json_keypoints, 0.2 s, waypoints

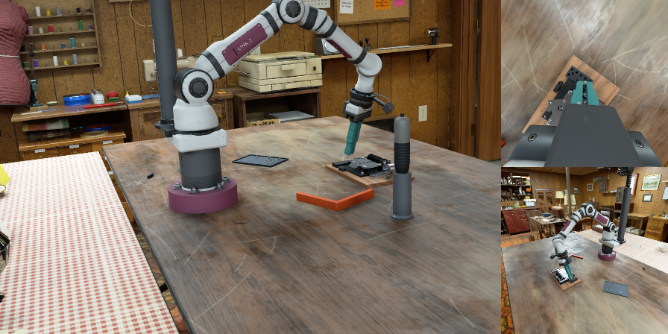R 453 93 56, -14 24 -96, 86 51 1, 6. Camera -315 -1402 450, 29 92 -25, 95 -32 -7
{"arm": {"points": [469.4, 63.7, 171.2, 441.8, 85.9, 55.7, 464.4, 99.4, 55.9]}}

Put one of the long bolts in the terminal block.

{"arm": {"points": [470.5, 61.9, 167.9, 443.4, 84.4, 52.4, 466.1, 97.9, 52.7]}}
